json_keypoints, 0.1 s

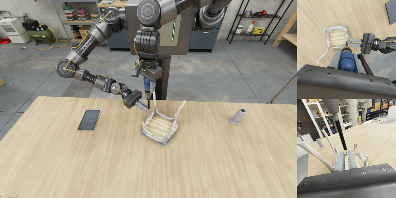R 452 -61 139, 56 82 -13, 82 -57 -1, 12. L 461 -44 299, 0 0 -100, -69 -73 0, 35. Base. Camera 910 -15 713, -67 -5 -74, -5 100 -2
{"right": {"points": [384.6, -159.3, 154.7, 438.8, -52.3, 138.7, 464.8, -70.2, 138.5]}, "left": {"points": [461.1, -44.2, 418.6, 441.8, -64.5, 298.7, 479.8, -24.4, 298.5]}, "base": [0.0, 0.0, 0.000]}

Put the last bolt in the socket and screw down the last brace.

{"right": {"points": [371.3, -185.4, 163.4, 425.6, -78.4, 147.5, 451.6, -96.2, 147.3]}, "left": {"points": [460.2, -43.4, 419.4, 453.0, -51.1, 299.4, 466.8, -36.4, 299.4]}, "base": [0.0, -0.1, 0.000]}
